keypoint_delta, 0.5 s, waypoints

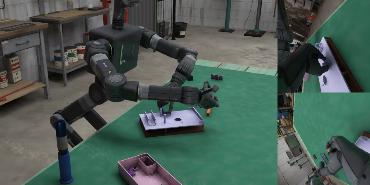R 327 550 1408, 34 -18 92, 50 86 -2, 30, tips 15 16 107, 16 78 107, 6 44 74, -10 40 66, -21 39 60. L 123 662 1433, 7 86 -51, 98 2 17, 7, tips 15 -32 125, 15 -62 125, 7 -45 63, -10 -43 56, -22 -42 51. Base. Camera 719, 0 37 93, 100 1 0

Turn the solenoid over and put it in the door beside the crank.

R500500500502504499498497500t500500500i500500500m500500500r500500500l500500500 L501501501494501499508501501t500491497i501509498m500500500r499500499l501501501
